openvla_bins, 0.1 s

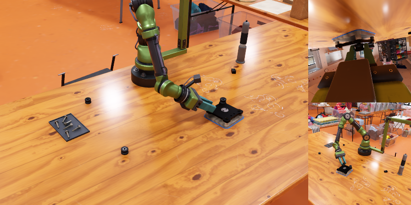R 218 14 1395, 83 33 45, -24 -53 82, 25. Camera 815, 1 -84 -54

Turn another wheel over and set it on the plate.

128 128 128 128 128 128 110
